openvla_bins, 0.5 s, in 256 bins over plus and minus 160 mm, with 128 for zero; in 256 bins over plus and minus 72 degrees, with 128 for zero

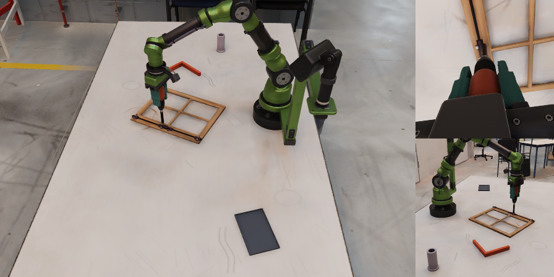R -179 -147 1461, 1 73 69, 45 -61 65, 37. Camera 1043, -1 -72 -69

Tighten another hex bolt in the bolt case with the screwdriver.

128 131 129 128 128 128 0
